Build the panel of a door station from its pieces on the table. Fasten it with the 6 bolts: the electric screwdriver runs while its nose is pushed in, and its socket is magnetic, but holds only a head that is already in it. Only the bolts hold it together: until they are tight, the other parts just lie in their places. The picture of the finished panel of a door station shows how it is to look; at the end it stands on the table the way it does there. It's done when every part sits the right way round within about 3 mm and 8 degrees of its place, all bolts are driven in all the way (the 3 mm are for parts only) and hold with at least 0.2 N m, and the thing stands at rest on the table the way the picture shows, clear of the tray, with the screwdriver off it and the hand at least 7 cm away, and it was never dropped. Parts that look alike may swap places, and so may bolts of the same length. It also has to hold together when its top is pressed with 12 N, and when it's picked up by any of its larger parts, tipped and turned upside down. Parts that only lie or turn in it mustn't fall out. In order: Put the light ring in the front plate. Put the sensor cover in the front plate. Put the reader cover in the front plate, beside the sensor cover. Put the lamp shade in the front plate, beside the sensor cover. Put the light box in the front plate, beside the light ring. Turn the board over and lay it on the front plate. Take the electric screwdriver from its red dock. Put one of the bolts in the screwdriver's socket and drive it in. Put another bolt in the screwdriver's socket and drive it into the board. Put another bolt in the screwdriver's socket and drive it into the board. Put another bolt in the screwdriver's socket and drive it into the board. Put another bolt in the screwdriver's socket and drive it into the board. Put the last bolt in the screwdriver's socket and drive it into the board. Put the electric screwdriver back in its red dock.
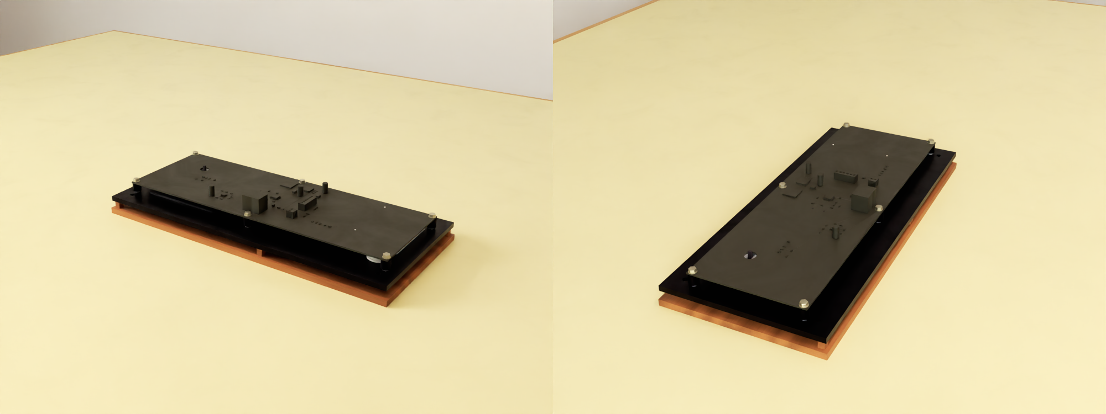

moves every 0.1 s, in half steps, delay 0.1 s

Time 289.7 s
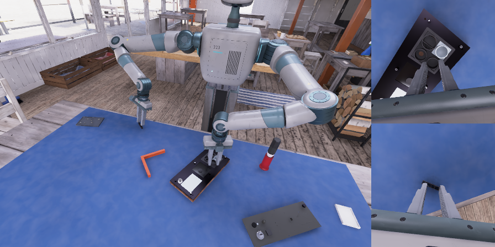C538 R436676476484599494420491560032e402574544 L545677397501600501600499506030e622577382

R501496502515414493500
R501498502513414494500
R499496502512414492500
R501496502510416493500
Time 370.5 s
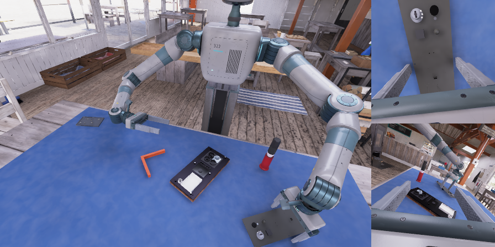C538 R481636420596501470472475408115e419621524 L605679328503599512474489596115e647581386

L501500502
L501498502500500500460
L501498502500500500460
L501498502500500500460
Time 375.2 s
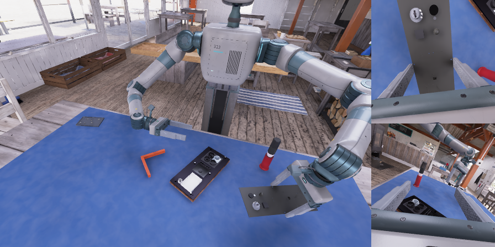C538 R515636409596501472473474407115e429632510 L593650341477596516490481598101e667569391

R546498488 L420448600504522560500
R531498493 L420448602502522560500
L420446602500520563500
L418444602498518561500
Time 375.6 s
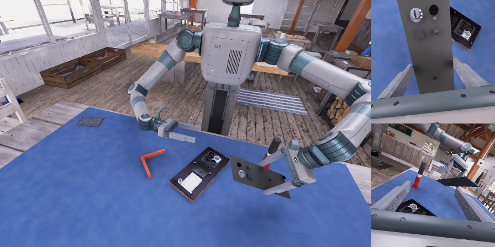C538 R523636406596501472473474407115e431634506 L579642358449583523511480597101e678574398

L420442602496516562500e543542537
L420440602494516562500
L422440599494514562500
L422440599492512563500
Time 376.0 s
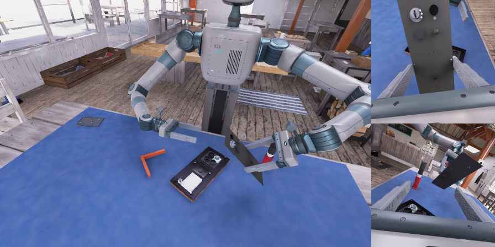C538 R523636406596501472473474407115e431634506 L565632375426561527526490596101e686581405

L424440599492510561500
L424440601490508562500
L424440599488506562500
L427442596489504560500
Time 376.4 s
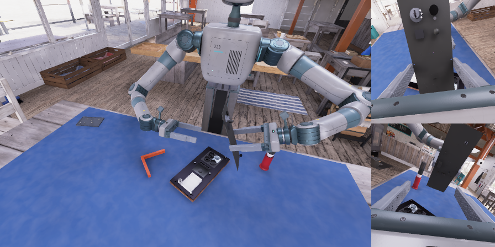C538 R523636406596501472473474407115e431634506 L552622392410533529533507594101e688594411

L433446589490502555500
L441456575491502547500e469590528
L443468559494500533500
L450478541496500520500
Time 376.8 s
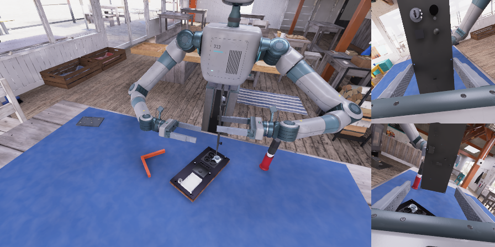C538 R523636406596501472473474407115e431634506 L541614406405506530530523593101e683609416

L460490525
L472496513499500504500
hold
L495498504
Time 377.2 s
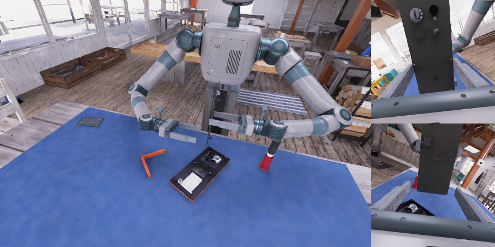C538 R523636406596501472473474407115e431634506 L534612410404500529528526592101e679613415

hold
hold
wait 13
R506498500
R519498494
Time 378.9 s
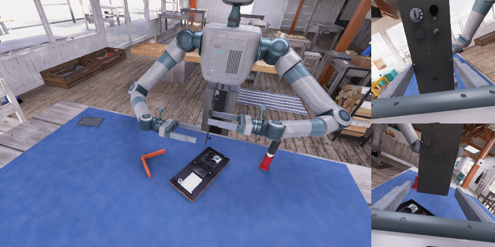C538 R523636406596501471473474407115e431634506 L533612410404500529528526592101e679613415

R534498489499500498500
R542498487
R541500490
R533498492
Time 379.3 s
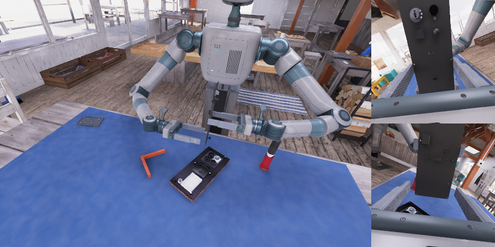C538 R529636404596500472473474407115e435636503 L533612410404500529528526592101e679613415

R525498494
R522498495
R518500497
hold
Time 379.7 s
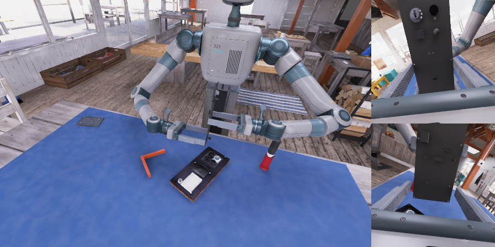C538 R533636403596500472473474407115e436637501 L533612410404500529528526592101e679613415

R506498500
hold
R501498502500500500460
R501498502500500500460
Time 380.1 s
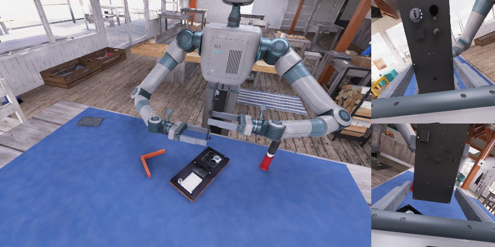C538 R534636403596500472473474407106e437637500 L533612410404500529528526592101e679613415

R501498502500500500460
R501498502500500500490
R501498502500500500490
R501498502500500500490
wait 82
L501498502500500500518
hold
hold
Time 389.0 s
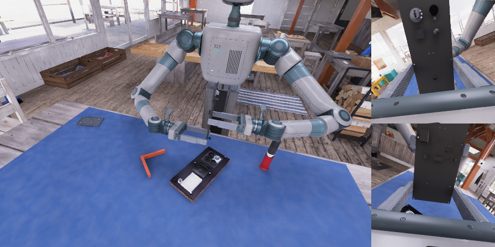C538 R534636403596500471473474407100e437637500 L533612410404500529528526592118e679613415

hold
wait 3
L518500497
R499498502 L539500490499500498500
R481498508 L566500484499500490500
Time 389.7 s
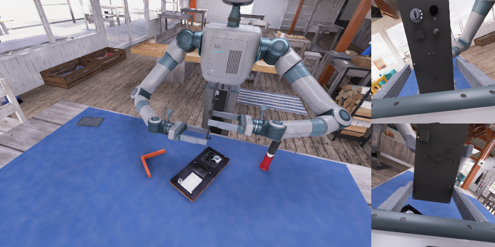C538 R534636402596500471473474407100e437637500 L536613409404501529528526592119e681612416

R462498512499500502500 L585502482495500478500
R445508506495500516500 L598508485493500458500e576394504
R443522497490498536500 L607514488492500440460e574376502
R458534479488496556500 L615516486490498426460
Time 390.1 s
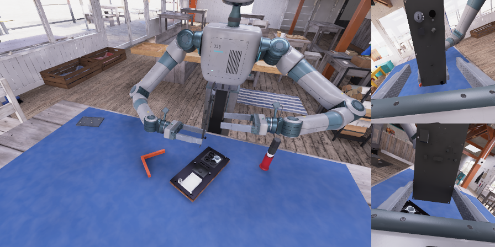C538 R526638403596508472475469408100e432633502 L552614406407521529534522592100e693597418

R477542465486492569500 L621518484488494420463
R488544455484488576500 L627518484485492417500
R491544450484484578500 L629518483485492417500
R489544451485480580500 L631514485485490417500
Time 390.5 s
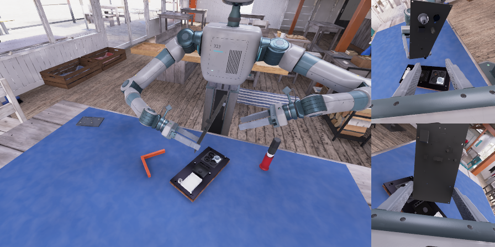C538 R523646396586545475498455411100e425619488 L573617403426564522538512592063e702576419

R487544452489478579500 L633514484485490417500
R485542452491474578500 L635510482483488417500
R485540452494472577500 L635508482481488418500
R486538454496468576500 L626508482480488422500
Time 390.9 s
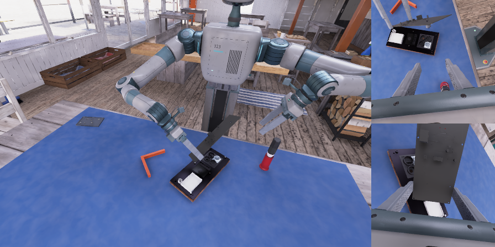C538 R521654388560578483533456416100e429607467 L596619400463592511534503594063e701567417

R484536455500466575500 L615508486483490430500
R483534457503464572500 L587522490485492446500
R483532459507464569500 L557536495491496463500
R488538466508470554500 L530544501495498478500
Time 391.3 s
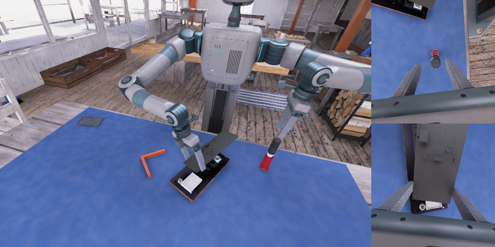C538 R519661380524597493564479427100e443597445 L613623397495600501529501596063e698565413

R493546477507478538500 L512538505
R497546490505488522500 L501524504
R498538499
R499522502
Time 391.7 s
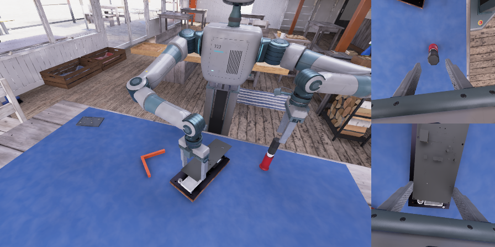C538 R518668376506600498574494433100e453595438 L614628397500600500529500596063e697567412

R499510502
hold
hold
hold
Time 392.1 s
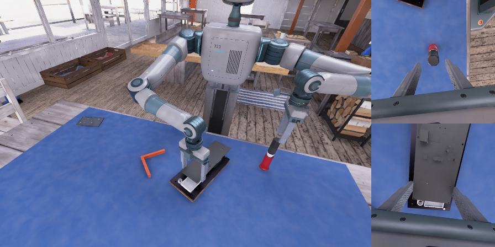C538 R518670376506600498574494433100e453596438 L614628397500600500529500596063e697567412

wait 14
R498498499
R494498495499500498500
R491498492499500496500
R489496493
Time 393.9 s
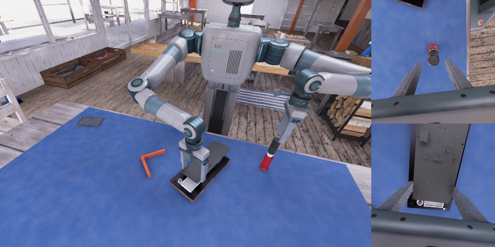C538 R517670375507600497574493433100e453596438 L614628398500600500529500596063e697567412

R489498493497500497500
R491498492497500497500
R491498492496500495500
R491498492
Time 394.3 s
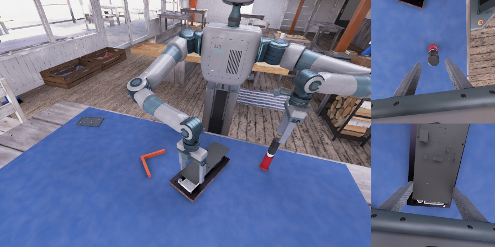C538 R516670374509600496574491433100e452596439 L614628398500600500529500596063e697567412

R489498493499500496500
R491498490499500496500
R491496490
R491496492497500497500
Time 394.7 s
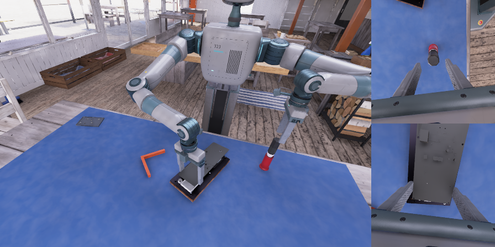C538 R514670372511599495574489433100e451596439 L614628398500600500529500596063e697567412

R489496493497500497500
R489498493497500497500
R489500493499500496500
R491502492499500496500
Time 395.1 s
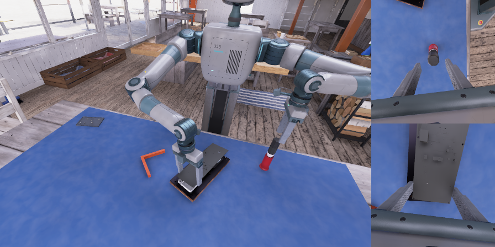C538 R513670370512599493573486434100e450596440 L614628398500600500529500596063e697567412

R491502492497500497500
R492504494497500497500
R493504498
R496504499
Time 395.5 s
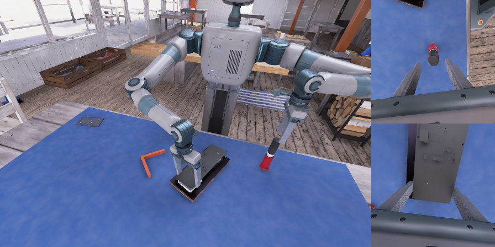C538 R512671368514599492573484434100e449597441 L614628397500600500529500596063e697567412

R496502501499500498500
R497500503
R497502505
R497502505
